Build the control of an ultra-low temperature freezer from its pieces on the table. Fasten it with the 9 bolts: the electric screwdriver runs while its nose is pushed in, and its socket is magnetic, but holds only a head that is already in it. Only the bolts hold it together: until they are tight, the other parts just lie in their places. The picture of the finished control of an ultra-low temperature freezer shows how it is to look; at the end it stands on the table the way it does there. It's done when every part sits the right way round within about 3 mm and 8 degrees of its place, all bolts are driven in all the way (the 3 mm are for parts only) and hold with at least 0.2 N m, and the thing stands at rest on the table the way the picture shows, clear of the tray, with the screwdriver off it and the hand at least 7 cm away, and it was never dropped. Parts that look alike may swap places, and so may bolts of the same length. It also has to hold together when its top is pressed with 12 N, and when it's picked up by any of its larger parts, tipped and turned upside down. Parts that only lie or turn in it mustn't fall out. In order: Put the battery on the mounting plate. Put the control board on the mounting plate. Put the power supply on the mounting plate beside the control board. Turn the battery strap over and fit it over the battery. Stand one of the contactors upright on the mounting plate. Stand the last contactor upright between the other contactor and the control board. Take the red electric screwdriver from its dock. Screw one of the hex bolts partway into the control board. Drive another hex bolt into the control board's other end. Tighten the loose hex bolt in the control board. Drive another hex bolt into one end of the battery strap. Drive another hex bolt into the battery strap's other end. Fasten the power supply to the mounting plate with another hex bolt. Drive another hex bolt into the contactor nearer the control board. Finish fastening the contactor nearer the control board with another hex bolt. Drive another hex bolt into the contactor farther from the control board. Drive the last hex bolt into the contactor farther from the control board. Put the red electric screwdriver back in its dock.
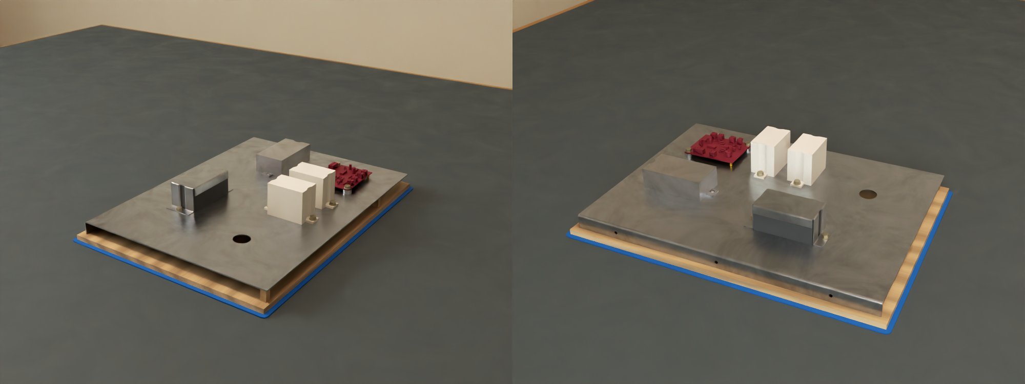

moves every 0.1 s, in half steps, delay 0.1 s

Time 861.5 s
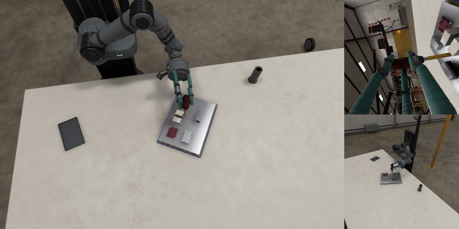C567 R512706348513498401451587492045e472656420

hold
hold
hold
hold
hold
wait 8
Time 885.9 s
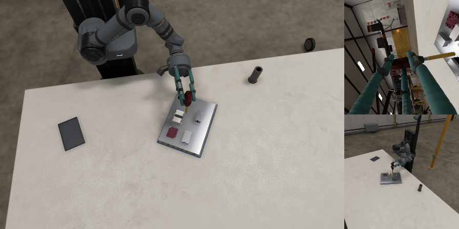C567 R517696351518502402450586492045e467648420

R583466548509478502500
R590474550506478500500
R591478552504478501500
R591482552504478501500
R591484554502476501500
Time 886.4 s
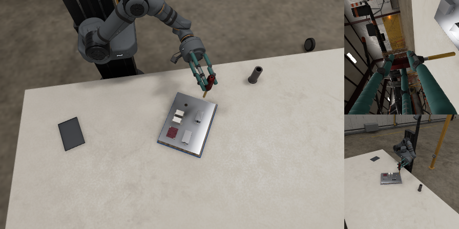C567 R540689364536509407450586489045e468645426

R591486554502476499500
R593488554502478499500
R593488554499478498500
R594488556499476498500
R592490556499476498500
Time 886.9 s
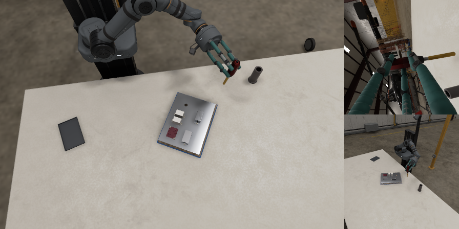C567 R565686379554510416454586480045e476648430

R591490554497478497500
R593492554495478495500
R593494554495476495500
R588496551495476495500
R584498550494478493500
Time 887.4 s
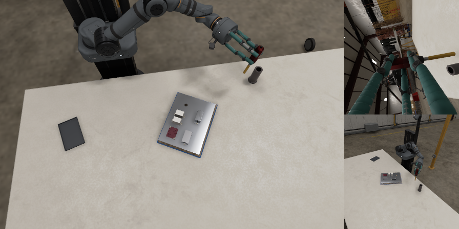C567 R590684393570505428461587469045e486655435

R574502544492480494500
R564504539492480494500
R540510524494486493500
R520516511497492497500
R507516504499496498500
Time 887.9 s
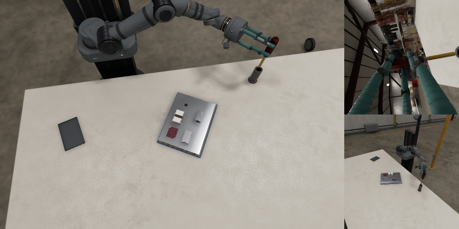C567 R604686401579498438470587460045e492664437

R502510499499498498500
R500506500
R500504500
hold
hold
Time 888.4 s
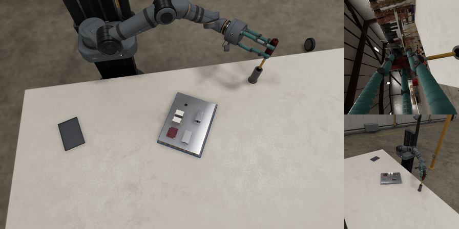C567 R605688401579498439471587459045e493666436

hold
hold
hold
hold
R500498500
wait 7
R498504501
R498512501
R500526500
R500538500
R500548500
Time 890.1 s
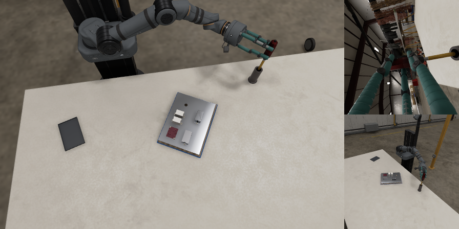C567 R605692401579498439471587459045e494669436

R500554500
R500554500
R498552501
R498544501
R498536501
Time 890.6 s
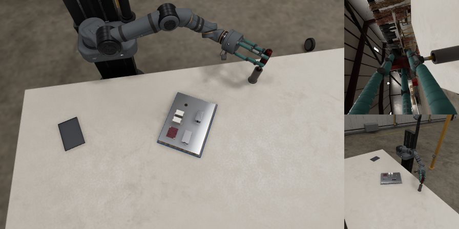C567 R605707401579497439471587459045e497678437

R499526498
R500518500
R500512500
R499508502
R498506501
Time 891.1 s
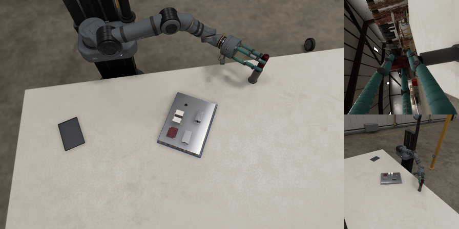C567 R605713401579497439471587459045e498681437

hold
R500502500
R500502500501500502500
hold
hold
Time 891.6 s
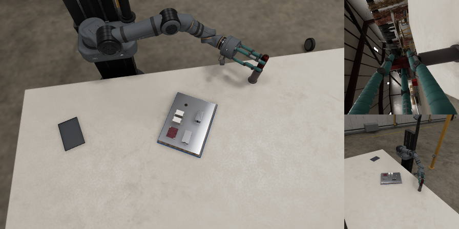C567 R605713401579498439471587459045e498682437

hold
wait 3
R498502501500500500535
hold
hold
hold
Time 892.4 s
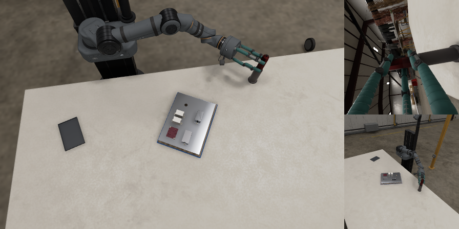C567 R604714401579498439471587459060e498682437

hold
hold
hold
R493500506
R483500513
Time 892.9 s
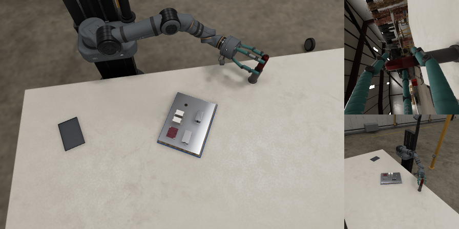C567 R604714401579498439471587459080e497682437

R471500522
R464498526
R461494531
R460490529
R466480526
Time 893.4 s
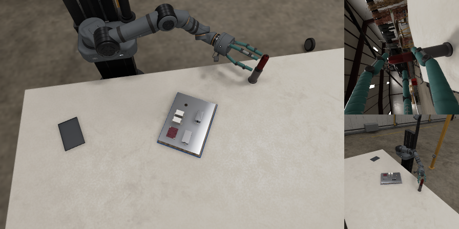C567 R596713408580498439471587459080e492676441

R474474519
R484478510
R495486505
R501492502
R500496500
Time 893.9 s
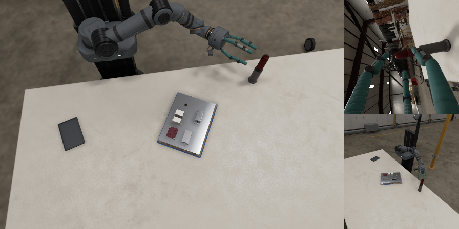C567 R591708412579498439471587459080e489672442

R498498501
R498498501
R500498500
hold
hold
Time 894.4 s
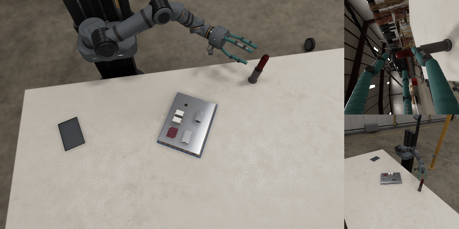C567 R591707412579498439471587459080e489671442

hold
hold
hold
hold
hold
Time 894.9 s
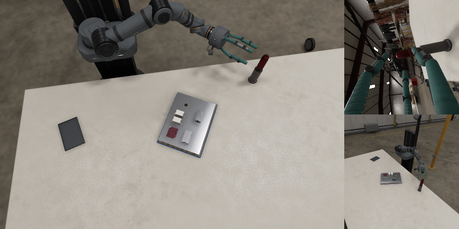C567 R591707412579498439471587459080e489671442

hold
hold
hold
hold
hold
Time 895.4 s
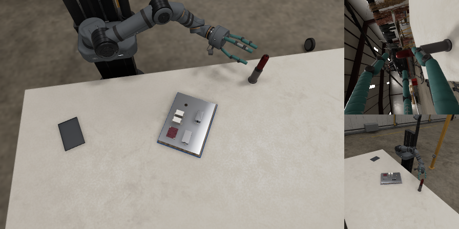C567 R591707412579498439471587459080e489671442

done
